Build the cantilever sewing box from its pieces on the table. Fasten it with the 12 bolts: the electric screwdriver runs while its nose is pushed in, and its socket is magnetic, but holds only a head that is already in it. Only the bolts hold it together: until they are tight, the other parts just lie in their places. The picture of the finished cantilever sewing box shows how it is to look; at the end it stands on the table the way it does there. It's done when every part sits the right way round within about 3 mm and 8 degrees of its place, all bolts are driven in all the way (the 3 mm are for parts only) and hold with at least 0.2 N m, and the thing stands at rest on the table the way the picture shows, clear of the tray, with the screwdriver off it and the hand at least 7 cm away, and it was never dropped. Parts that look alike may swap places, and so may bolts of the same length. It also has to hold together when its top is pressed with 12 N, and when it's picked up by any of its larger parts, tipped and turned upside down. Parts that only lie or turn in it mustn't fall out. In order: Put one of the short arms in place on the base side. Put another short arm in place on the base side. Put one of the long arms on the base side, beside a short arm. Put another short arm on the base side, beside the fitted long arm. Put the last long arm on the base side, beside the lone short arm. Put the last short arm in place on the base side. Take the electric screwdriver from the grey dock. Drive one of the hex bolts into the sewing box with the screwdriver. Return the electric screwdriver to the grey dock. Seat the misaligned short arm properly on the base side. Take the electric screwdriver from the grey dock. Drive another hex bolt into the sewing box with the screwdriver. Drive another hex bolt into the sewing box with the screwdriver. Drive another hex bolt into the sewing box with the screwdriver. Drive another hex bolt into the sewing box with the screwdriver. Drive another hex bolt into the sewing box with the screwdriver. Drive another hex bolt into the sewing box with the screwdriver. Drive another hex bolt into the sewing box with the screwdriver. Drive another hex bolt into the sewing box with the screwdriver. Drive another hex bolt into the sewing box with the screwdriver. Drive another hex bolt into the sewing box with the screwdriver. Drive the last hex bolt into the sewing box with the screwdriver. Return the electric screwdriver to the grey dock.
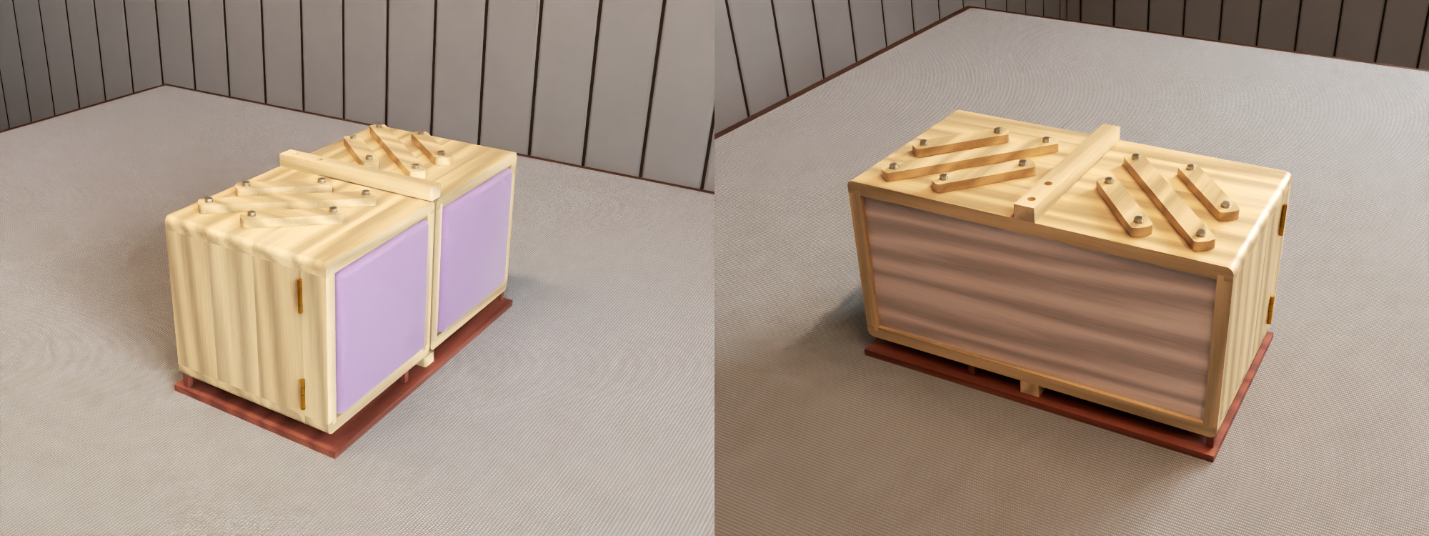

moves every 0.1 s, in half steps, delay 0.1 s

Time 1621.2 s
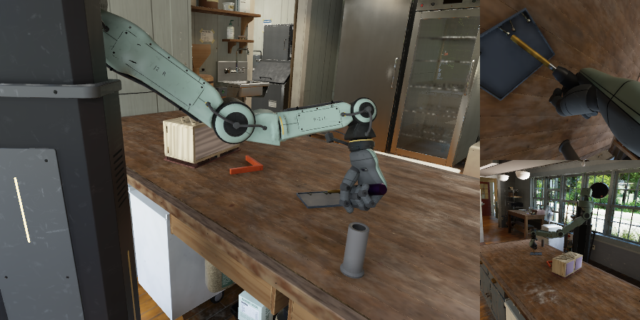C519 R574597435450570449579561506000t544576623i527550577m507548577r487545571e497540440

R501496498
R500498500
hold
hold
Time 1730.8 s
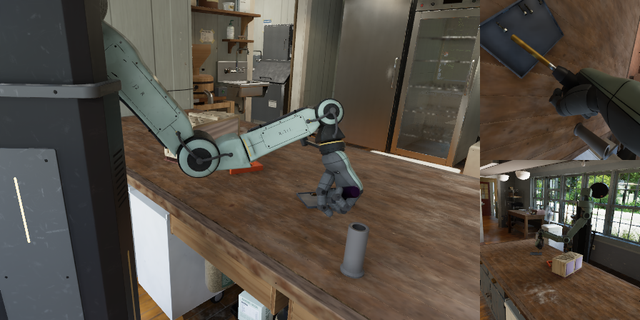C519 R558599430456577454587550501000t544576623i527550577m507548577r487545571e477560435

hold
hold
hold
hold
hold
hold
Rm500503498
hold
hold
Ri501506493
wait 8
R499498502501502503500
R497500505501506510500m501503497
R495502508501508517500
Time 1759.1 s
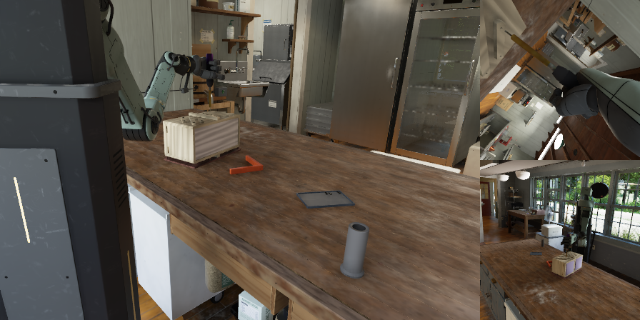C519 R488521598599503512488506599000t544576623i527550577m507548577r487545571e426554487

hold
Rr500501499
hold
R500502500i500507493
R500510500
R500516500e500514500
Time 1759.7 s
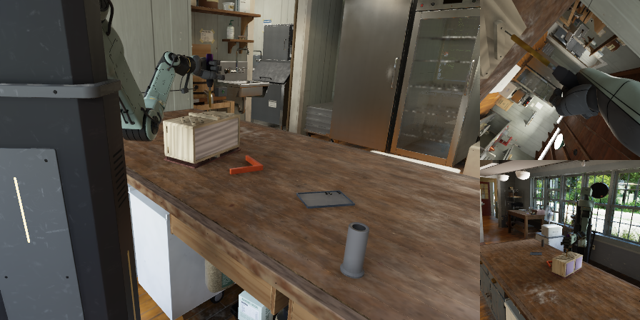C519 R488521598599503512488506599000t544576623i527550577m507548577r486545571e426554487

R498510499r501501499
hold
hold
Ri501507493m500502498
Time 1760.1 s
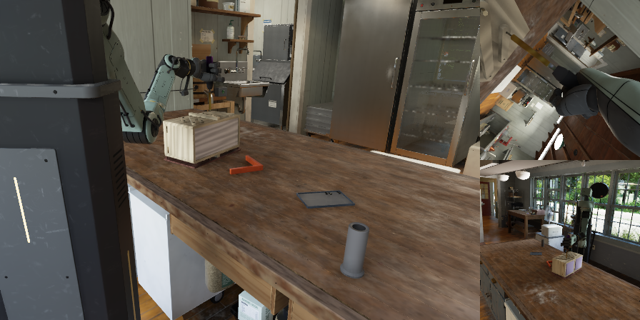C519 R488523598599503512488506599000t544576623i527550577m507548577r487545571e426556487

hold
hold
Ri501507494
Rr499501498
hold
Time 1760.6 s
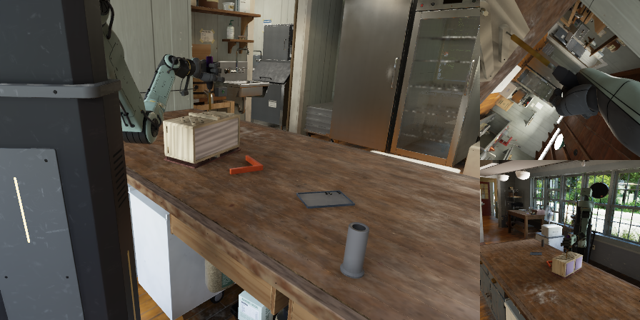C519 R488523598599503512488506599000t544576623i527550577m507548577r487545571e426556486

hold
hold
Rm500503498
hold
Rr500501499
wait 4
R501500498
hold
R500500500
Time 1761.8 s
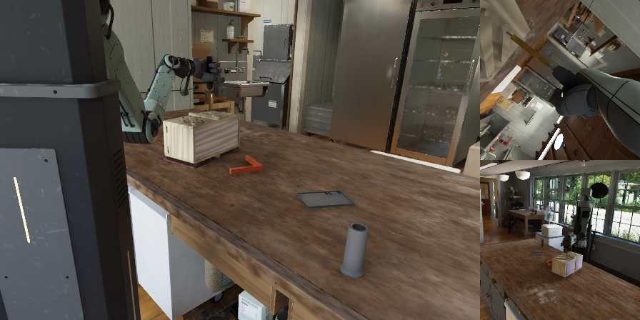C519 R488524598599503512488506599000t544576623i527550577m507548577r486545571e426556486

hold
Rr501501499
hold
hold
hold
hold
Rr499501498
hold
hold
hold
hold
hold
hold
hold
hold
Rr500501499
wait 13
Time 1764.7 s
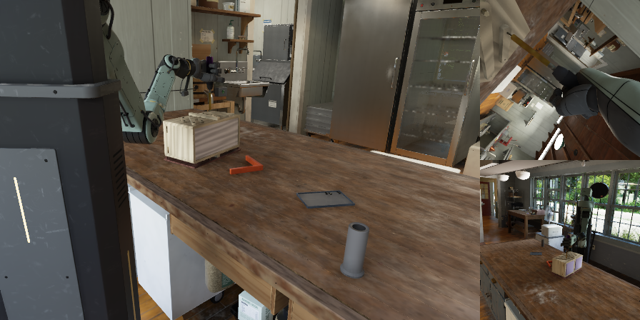C519 R488524598599503512488506599000t544576623i527550577m507548577r487545571e426556486

hold
hold
hold
hold
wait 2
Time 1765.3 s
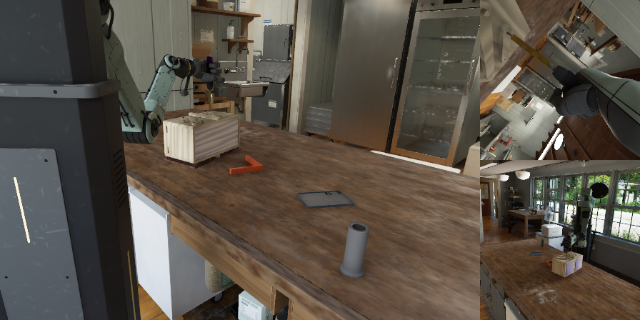C519 R488524598599503512488506599000t544576623i527550577m507548577r487545571e426556486

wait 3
R500500500
R500502500
R500504500
R500504500
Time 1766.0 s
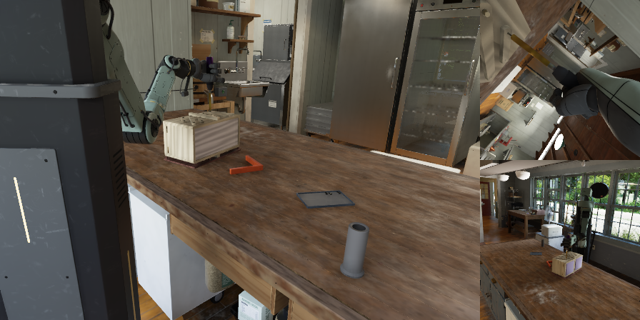C519 R488524598599503512488506599000t544576623i527550577m507548577r487545571e426557486

R500504500
R503506499
R504508500
R504512500
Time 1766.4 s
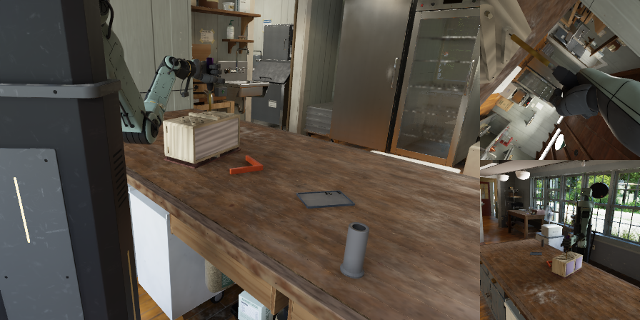C519 R488525598599503512488506599000t544576623i527550577m507548577r487545571e426557486

Rr501500498
R502510501
R502510501
R502512501m499503498
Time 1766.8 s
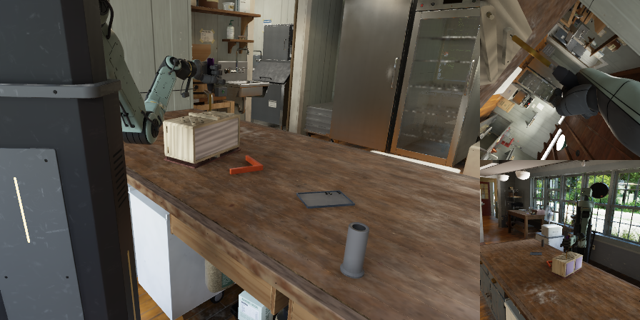C519 R489526598599505512488505599000t544576623i527550577m507548577r487545571e427557486

Rr500501498
hold
Rr499501498
R499510502
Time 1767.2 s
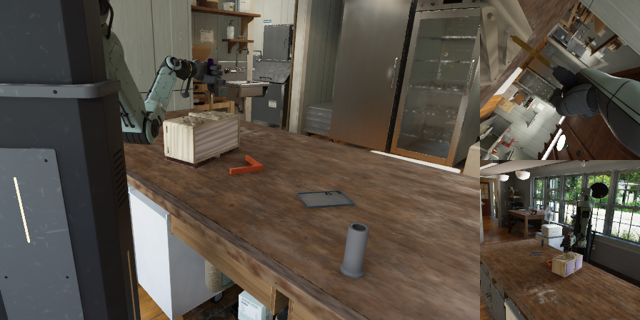C519 R489526598599505512488505599000t544576623i527550577m506548577r487545571e427557486

hold
R500510500m501503498
hold
Rr500501499
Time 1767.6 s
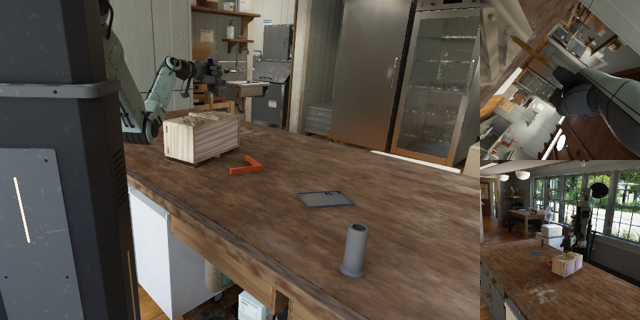C519 R489526598599505512488505599000t544576623i527550577m507548577r486545570e427557486

hold
hold
R500510500
hold
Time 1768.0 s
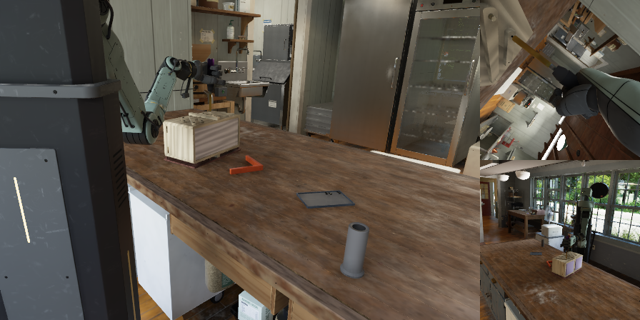C519 R489526598599505512488505599000t544576623i527550577m507548577r486545571e427557486

R501510503m500503497
hold
hold
Ri501507495
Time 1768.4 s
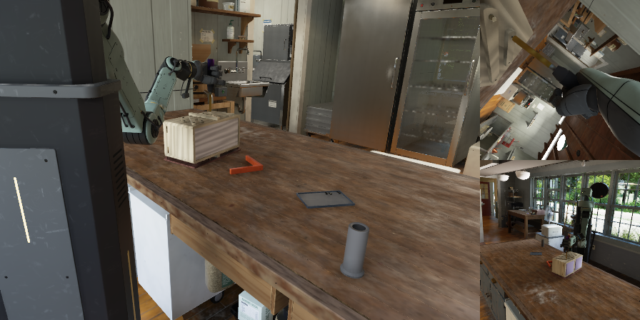C519 R489527598599505512488505599000t544576623i527550577m507548577r486545571e427557486

hold
R499510502
hold
hold
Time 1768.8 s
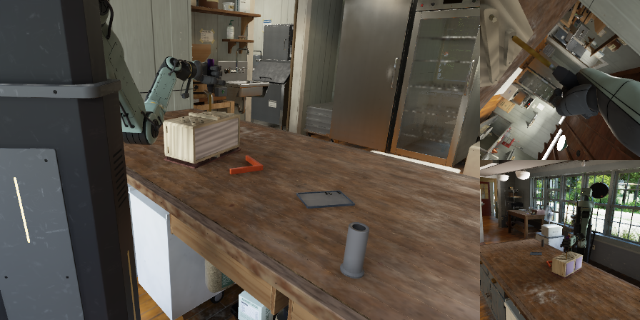C519 R489527598599505512487505599000t544576623i527550577m507548577r486545571e427557486

Rr501500498
R500510500i501507494
R502510501m500504498
hold
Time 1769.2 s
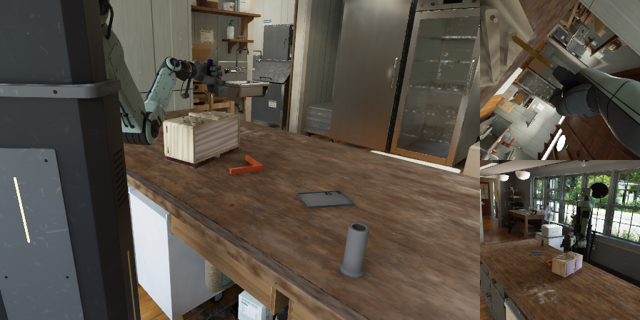C519 R489527598599505512487505599000t544576623i527550577m507548577r487545571e427557486

Rr500501499
hold
hold
R502510501
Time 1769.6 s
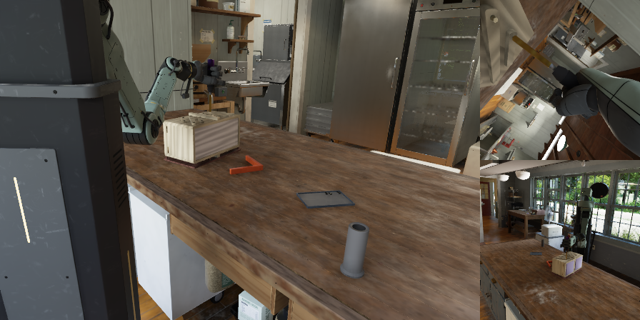C519 R489527598599505512487505599000t544576623i527550577m507549577r487545571e427557486

Rr499501498
hold
hold
R502510501m499503497
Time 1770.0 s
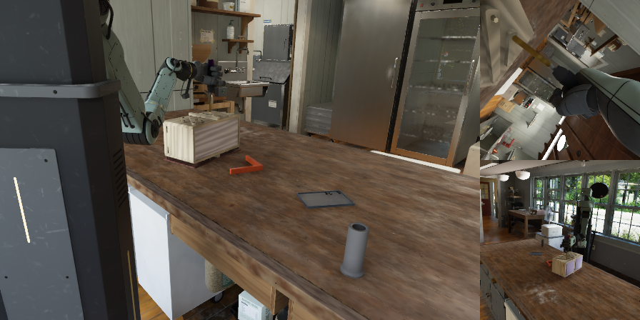C519 R489527598599505512487505599000t544576623i527550577m507549577r486545571e427557486

hold
hold
hold
hold
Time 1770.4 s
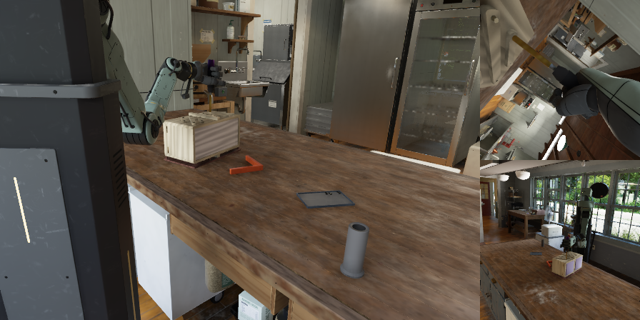C519 R489527598599505512487505599000t544576623i527550577m506548577r486545571e427557485

Rm500503498
hold
Rm501503497
Rr501500498
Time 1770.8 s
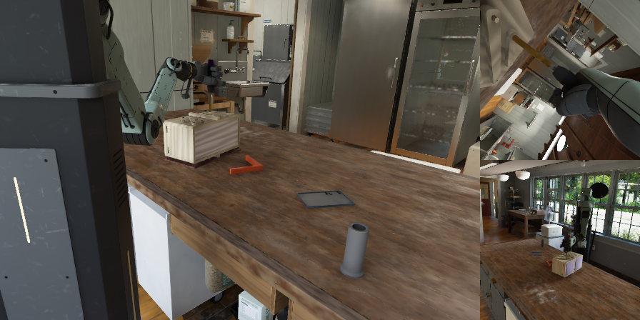C519 R489527598599505513487505599000t544576623i527550577m506548577r486545571e427557485

hold
hold
hold
hold
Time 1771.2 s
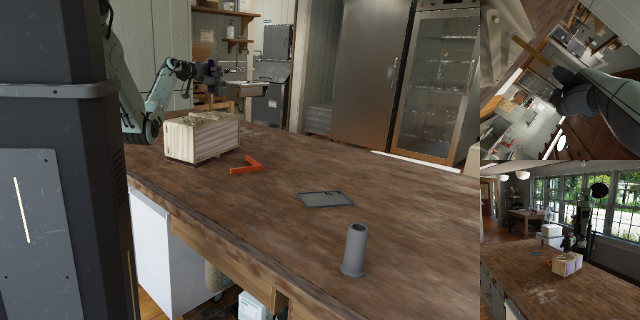C519 R489527598599505512487505599000t544576623i527550577m507548577r487545571e427557485

hold
hold
Rm500503497r499501498
hold
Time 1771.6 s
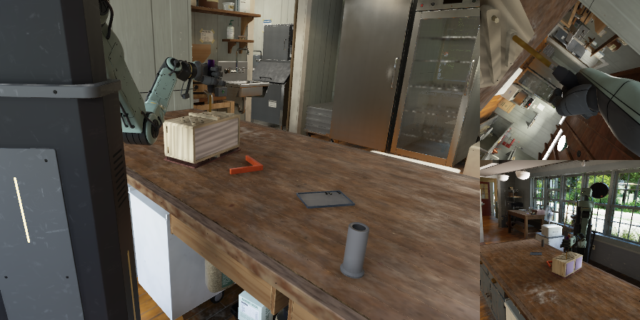C519 R489527598599505512487505599000t544576623i527550577m507548577r487545571e427557486

hold
hold
hold
hold
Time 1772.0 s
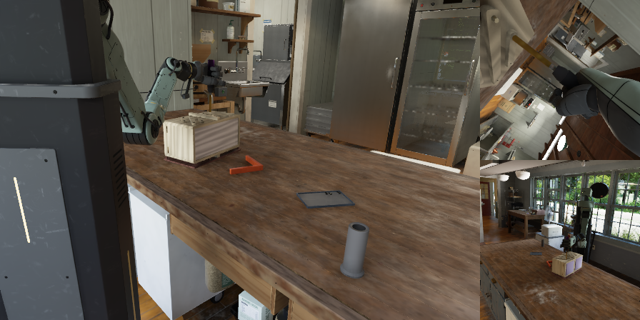C519 R489527598599505512487505599000t544576623i527550577m507548577r486545571e427557486

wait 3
Rr501501499
hold
hold
Rm499503498
hold
hold
R502506501
R502500501r499501498
R499490502
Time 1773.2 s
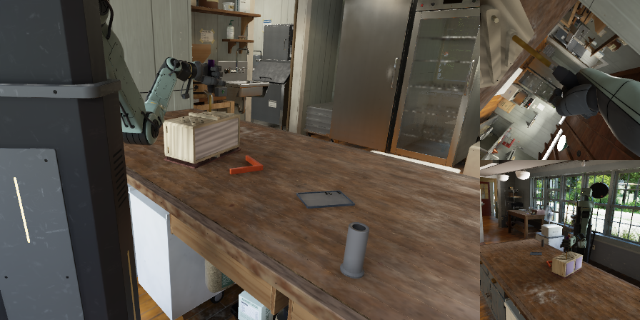C519 R489527598599505512487505599000t544576623i527550577m506548577r487545571e427557486

R494480501m501503497
R493476500
R497482498
hold
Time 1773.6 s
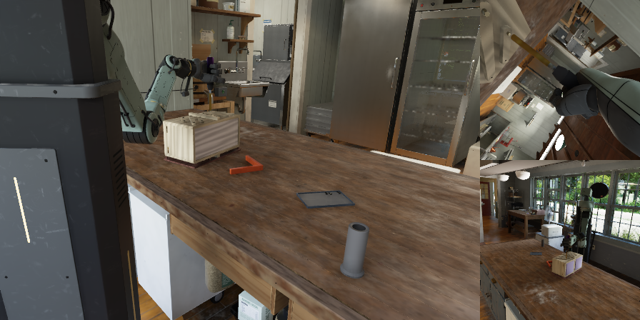C519 R488524599599504512488506599000t544576623i527550577m507548577r486545571e426556487

R500498500
Rr500501498
hold
Ri500507494
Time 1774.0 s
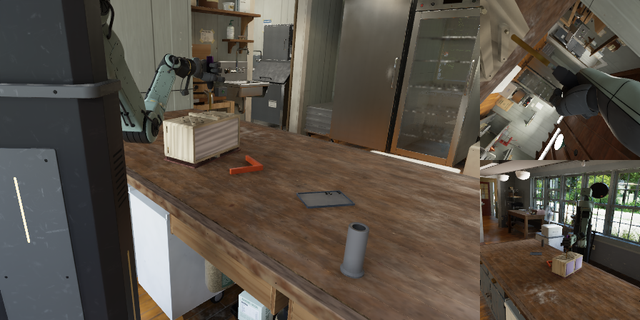C519 R488523599599503512488506599000t544576623i527550577m507548577r486545571e426556487

hold
Rm499503498
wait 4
Rm500503498
hold
hold
Ri501507493
hold
Rm501503498r501501499
hold
hold
hold
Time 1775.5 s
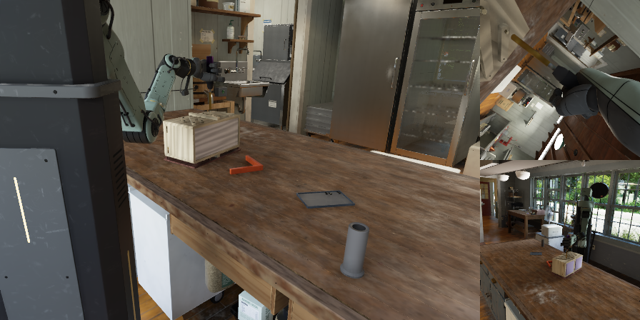C519 R488523599599503512488506599000t544576623i527550577m507548577r487545571e426556487

hold
Rr499501499
hold
Ri501507494m499503497
Rr500501498
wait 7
Rm500503498
hold
hold
R500502500
R500506500
R499506497
R499504497
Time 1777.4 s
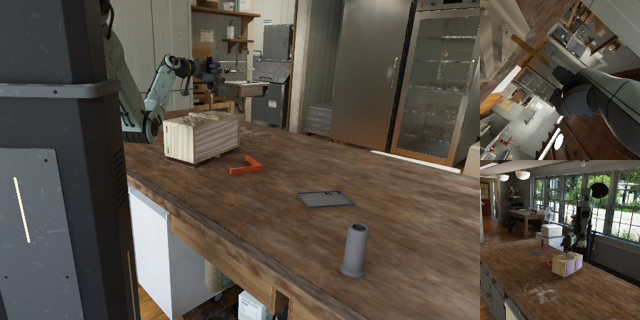C519 R488524599599503512488506599000t544576623i527550577m507548577r487545571e426556486

R500504500
R503506499
R503506499499500502500
R503504499m501503498
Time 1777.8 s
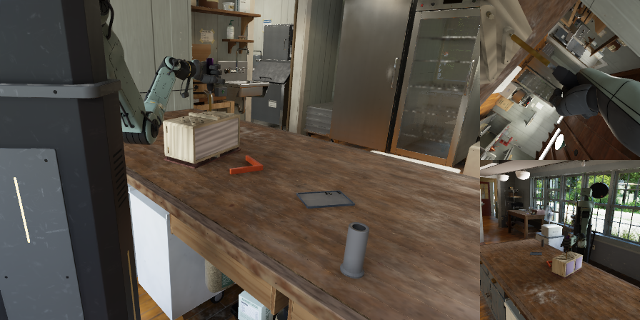C519 R488525598599503512488506599000t544576623i527550577m507548577r487545571e426557486

R503506499
R502508501
R500508500r499502499
R500508500
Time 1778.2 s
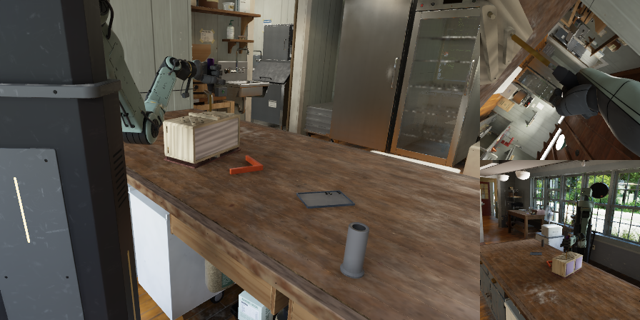C519 R489526598599504512488506599000t544576623i527550577m508548577r487545571e427557486

R500510500m500503497
hold
R500510500m499503497
R503514502r500501498
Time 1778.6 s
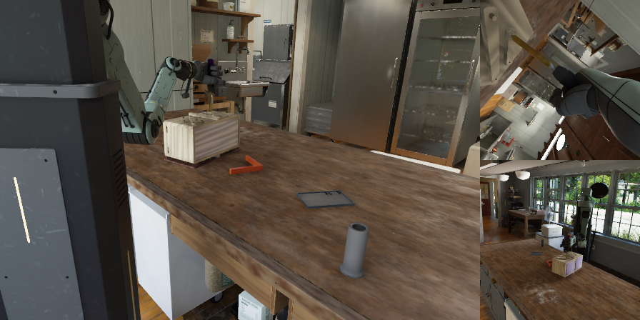C519 R489526598599505512488505599000t544576623i527550577m507548577r486546571e427557486

R503514502
hold
R503506499r501501497
R500500500
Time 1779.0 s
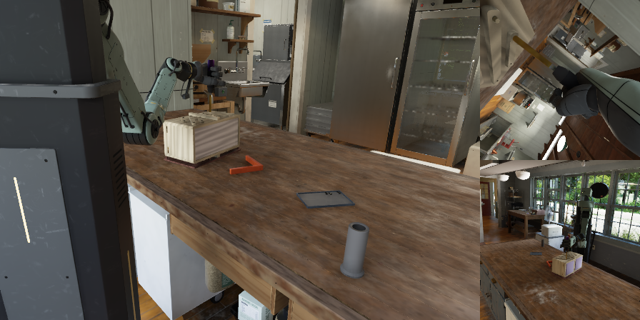C519 R489527598599505513487505599000t544576623i527550577m507548577r486545571e427557485

R497500501
hold
R502506501
R503512499
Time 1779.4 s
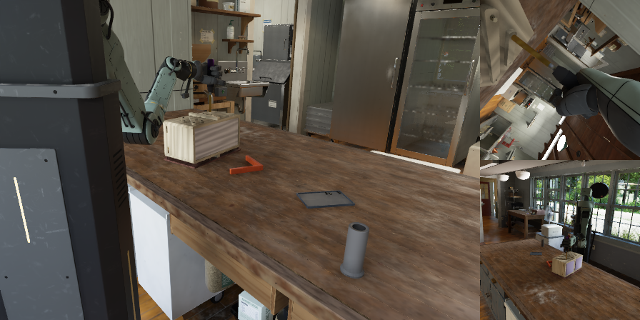C519 R489527598599505512488506599000t544576623i527550577m507548577r487545571e427557486

R503514499
hold
R502506501i501506493m501503497
R501502503
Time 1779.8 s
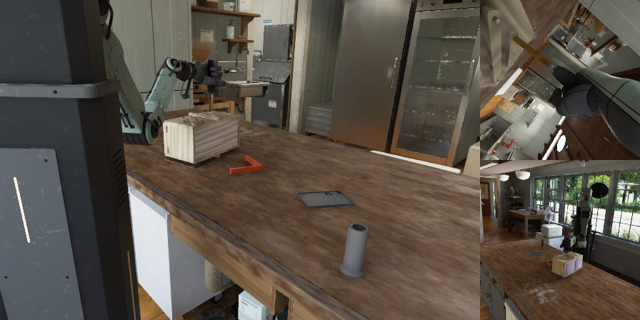C519 R489527598599505513487505599000t544576623i527550577m507548577r487545571e427557485

R499502502r499501498
hold
R500506500
R503512499
